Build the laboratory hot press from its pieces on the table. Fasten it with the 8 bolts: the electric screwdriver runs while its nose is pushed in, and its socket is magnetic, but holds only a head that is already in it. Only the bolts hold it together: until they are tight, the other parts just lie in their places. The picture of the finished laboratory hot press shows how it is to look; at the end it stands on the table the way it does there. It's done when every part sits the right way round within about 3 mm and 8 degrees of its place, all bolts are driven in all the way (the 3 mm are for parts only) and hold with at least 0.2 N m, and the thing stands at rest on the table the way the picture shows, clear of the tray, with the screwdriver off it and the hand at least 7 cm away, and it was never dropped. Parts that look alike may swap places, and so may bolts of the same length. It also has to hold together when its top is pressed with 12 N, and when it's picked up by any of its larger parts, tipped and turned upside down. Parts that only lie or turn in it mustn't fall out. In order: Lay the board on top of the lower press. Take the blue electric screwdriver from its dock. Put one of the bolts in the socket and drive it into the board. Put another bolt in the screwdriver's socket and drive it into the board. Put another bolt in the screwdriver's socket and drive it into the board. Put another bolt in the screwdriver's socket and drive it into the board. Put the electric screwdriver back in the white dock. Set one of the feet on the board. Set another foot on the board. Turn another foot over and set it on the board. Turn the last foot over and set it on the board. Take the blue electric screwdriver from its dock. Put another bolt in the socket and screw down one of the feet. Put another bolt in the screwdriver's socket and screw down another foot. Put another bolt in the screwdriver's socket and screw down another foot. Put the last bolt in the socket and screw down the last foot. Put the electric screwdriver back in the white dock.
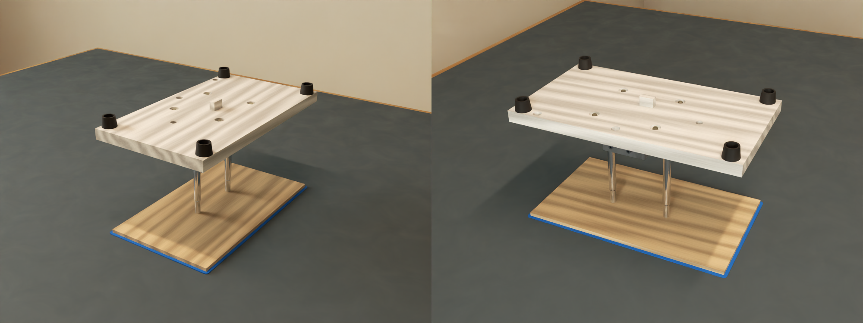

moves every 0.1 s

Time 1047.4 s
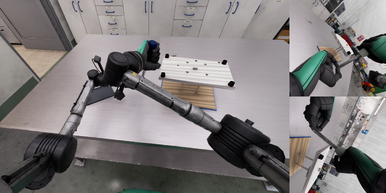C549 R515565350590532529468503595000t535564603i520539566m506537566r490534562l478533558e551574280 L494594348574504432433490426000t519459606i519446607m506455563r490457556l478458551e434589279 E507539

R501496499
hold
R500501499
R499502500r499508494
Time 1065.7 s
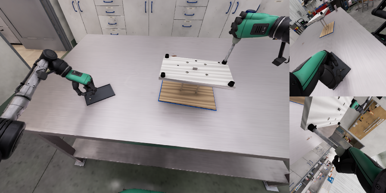C549 R590549388505510599401515503000t535564603i520539566m506537566r491534562l478533558e604564262 L427615354504598482400502491004t518467607i518440608m506456574r490460566l478460559e406572282 E507539

R500504499
R500505500501500500500
R500505500 L500500500
R500505500m499509495
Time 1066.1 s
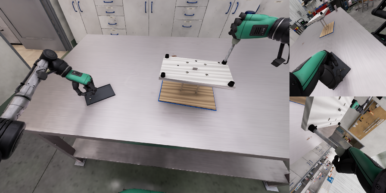C549 R590550388505510599401515503000t535564603i520539566m506537566r490534562l478533558e604565262 L427615354504598482400502491004t518467607i518440608m506456574r490460566l478460559e406572283 E507539

R500505500501500500500
Rr500509494
R500505500501500499500
R500506500502500499500
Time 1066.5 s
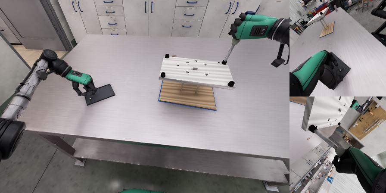C549 R590550388505509599401515503000t535564603i520539566m505537566r491534562l478533558e604565262 L427615354504598482400502491004t518467607i518440608m506456574r490460566l478460559e406572283 E507539

hold
Ri501508491
hold
hold
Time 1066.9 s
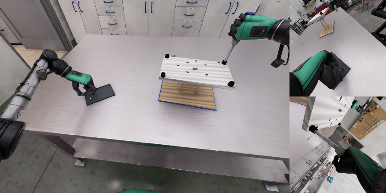C549 R590550387505509600401516503000t535564603i520539566m505537566r491534562l478533558e604566262 L427615354504598482400502491004t518467607i518440608m506456574r490460566l478460559e406572283 E507539

R501506501
hold
hold
hold
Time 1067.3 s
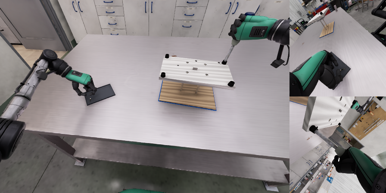C549 R590550387505509600401515503000t535564603i520539566m505537566r491534562l478533558e604566262 L427615354504598482400502491004t518467607i518440608m506456574r490460566l478460559e406572283 E507539

Ri500508491
R500506501m500509495
hold
hold
